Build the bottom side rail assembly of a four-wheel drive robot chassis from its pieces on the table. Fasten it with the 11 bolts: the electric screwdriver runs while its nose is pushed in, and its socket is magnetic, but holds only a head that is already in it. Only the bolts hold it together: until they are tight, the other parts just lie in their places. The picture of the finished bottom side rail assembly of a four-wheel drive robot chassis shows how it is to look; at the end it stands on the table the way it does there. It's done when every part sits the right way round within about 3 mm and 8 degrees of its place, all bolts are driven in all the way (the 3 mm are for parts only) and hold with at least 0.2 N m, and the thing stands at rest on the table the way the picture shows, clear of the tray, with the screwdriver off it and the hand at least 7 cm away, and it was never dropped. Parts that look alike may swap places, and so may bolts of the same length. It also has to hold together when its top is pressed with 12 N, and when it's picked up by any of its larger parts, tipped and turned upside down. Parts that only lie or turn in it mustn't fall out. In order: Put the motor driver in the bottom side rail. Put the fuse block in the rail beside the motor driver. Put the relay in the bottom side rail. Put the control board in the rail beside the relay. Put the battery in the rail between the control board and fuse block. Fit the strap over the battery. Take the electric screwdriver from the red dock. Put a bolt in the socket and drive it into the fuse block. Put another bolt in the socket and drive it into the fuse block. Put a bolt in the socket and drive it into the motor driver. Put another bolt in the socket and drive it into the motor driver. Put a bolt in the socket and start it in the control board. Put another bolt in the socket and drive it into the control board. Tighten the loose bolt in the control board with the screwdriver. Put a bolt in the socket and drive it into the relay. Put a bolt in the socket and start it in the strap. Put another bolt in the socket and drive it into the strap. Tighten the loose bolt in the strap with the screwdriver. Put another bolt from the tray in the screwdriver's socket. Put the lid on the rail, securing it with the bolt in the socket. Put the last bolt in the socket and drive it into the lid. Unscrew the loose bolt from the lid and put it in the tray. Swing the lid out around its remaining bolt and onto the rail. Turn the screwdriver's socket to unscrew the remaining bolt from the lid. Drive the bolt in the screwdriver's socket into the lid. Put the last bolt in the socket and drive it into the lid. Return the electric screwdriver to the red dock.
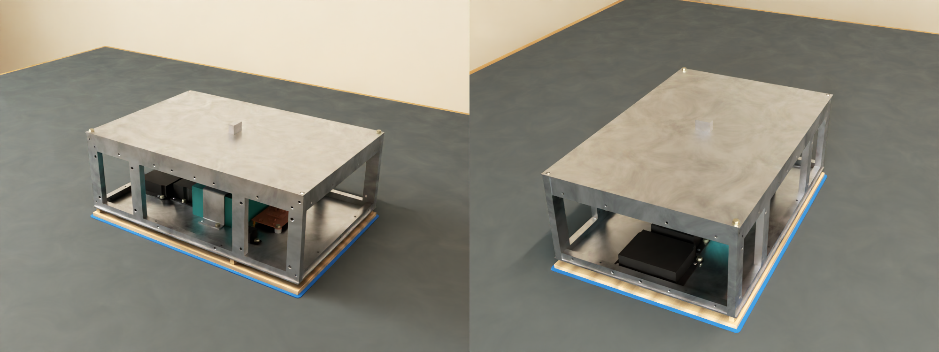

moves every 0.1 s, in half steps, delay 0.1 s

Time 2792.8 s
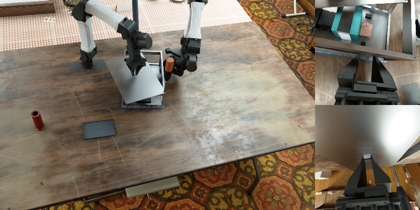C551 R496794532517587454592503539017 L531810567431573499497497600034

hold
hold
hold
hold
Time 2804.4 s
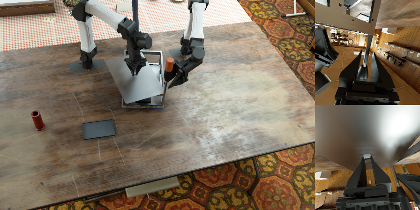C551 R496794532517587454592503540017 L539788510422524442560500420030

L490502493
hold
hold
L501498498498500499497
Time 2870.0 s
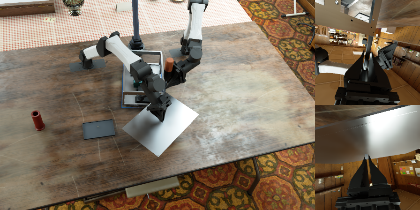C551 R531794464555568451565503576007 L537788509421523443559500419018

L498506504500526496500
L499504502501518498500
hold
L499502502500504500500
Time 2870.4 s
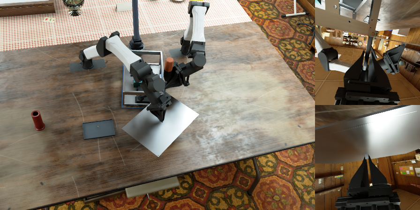C551 R531794464555568451565503576007 L536788509413524457544499410018

hold
L499502502500502500483
hold
hold
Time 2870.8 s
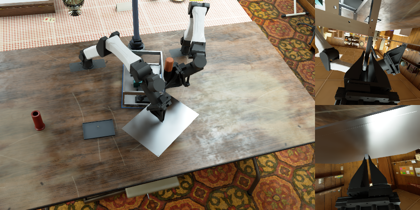C551 R531794464555568451565503576007 L536788509412524459543500410012

hold
hold
hold
hold
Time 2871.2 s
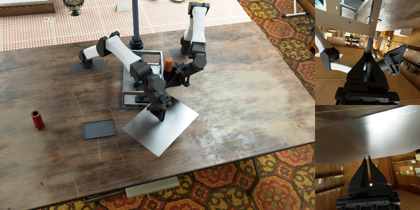C551 R531794464555568451565503576007 L536788509412524459542499409011

hold
L500500500500498500500
L501500498500490500500
L504500497500480500500
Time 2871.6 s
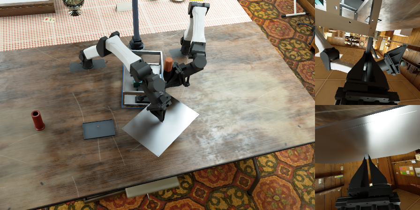C551 R531794464555568451565503576007 L536788509412524458543499410011

L504498496499470502500
L506496496501464503500
L506496496501460503500
L505496498500458504500
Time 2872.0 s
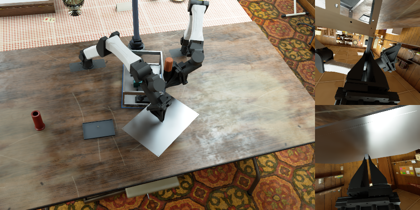C551 R531794464555568451565503576007 L537788509420524445556500417011

L505496498500460504500
L503496499501462503500
L502496501501462503500
L502496501499460502500
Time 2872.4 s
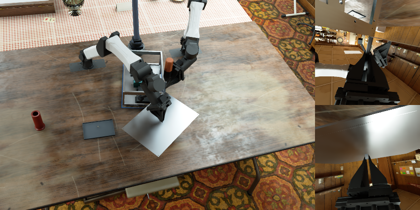C551 R531794464555568451565503576007 L537788509436524427575501434011

L502494501500460504500
L502494501500464504500
L499494502500472504500
L499494502499482502500
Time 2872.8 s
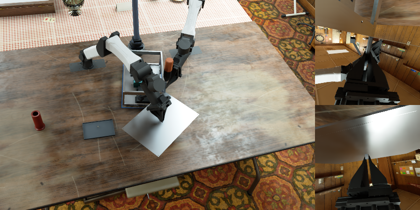C551 R531794464555568451565503576007 L536788510457524413590501456011

L499496502499492502500
hold
hold
hold
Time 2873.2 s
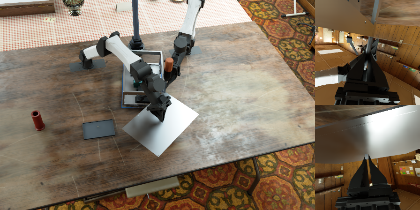C551 R531794464555568451565503576007 L536788510464524410593500463011

hold
hold
hold
hold
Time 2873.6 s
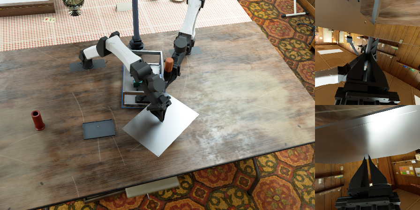C551 R531794464555568451565503576007 L536788510464524410593500463011

hold
L499496502499500502515
L499496502499500502507
hold
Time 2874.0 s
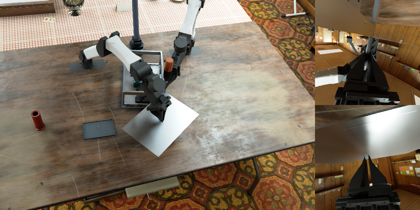C551 R531794464555568451565503576007 L536788510464524410593500463019

hold
hold
hold
L498496499499502502500
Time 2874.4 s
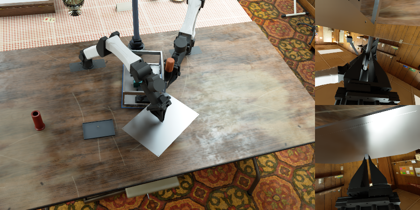C551 R531794464555568451565503576007 L536788510464523410593500463018

L498498499499508502500
L497498501500518500500
L498498499499528497500
L498500499499534497500
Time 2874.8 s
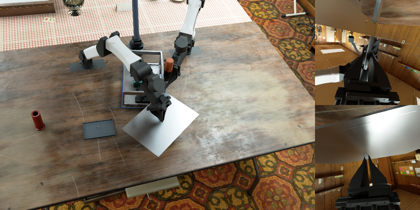C551 R531794464555568451565503576007 L536788510459523412591501458018

L498502499499538497500
L498502499499538497500
L498504499499538497500
L497504501499538497500
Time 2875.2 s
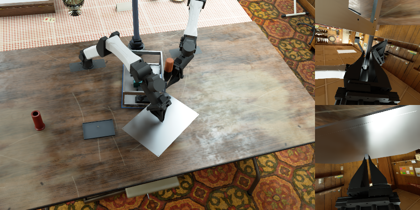C551 R531794464555568451565503576007 L537788510440523423579500438018

L499506502502540496500
L499506502502540496500
L497506501500540496500
L496506503500536496500
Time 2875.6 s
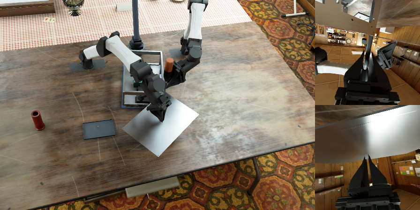C551 R531794464555568451565503576007 L537788509423523441560500420018

L496506503500528496500
L499504502501520498500
hold
L499502502
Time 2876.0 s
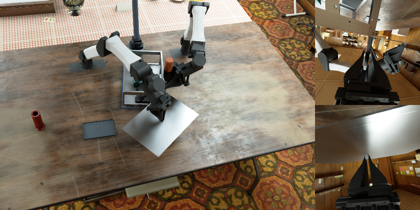C551 R531794464555568451565503576007 L536788509414524456545499411018

L499502502500502500500
L500502500500502500483
hold
hold
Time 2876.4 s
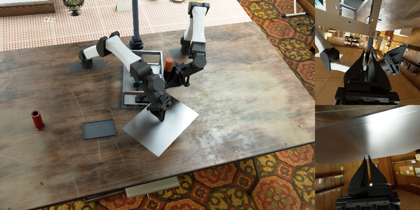C551 R531794464555568451565503576007 L536788509412524459543499409011

hold
hold
hold
hold
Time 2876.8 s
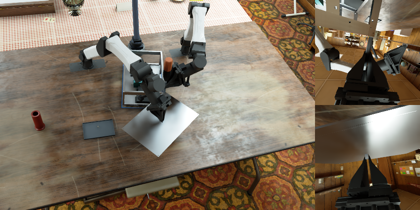C551 R531794464555568451565503576007 L536788509412524459542499409011

hold
L500500500500498500500
L501498498500492500500
L504498497500482500500
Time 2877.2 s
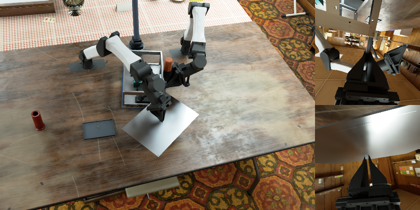C551 R531794464555568451565503576007 L536788509412524458543499410010

L505498498499472502500
L505496498500464504500
L504496500500460504500
L503496499501460503500
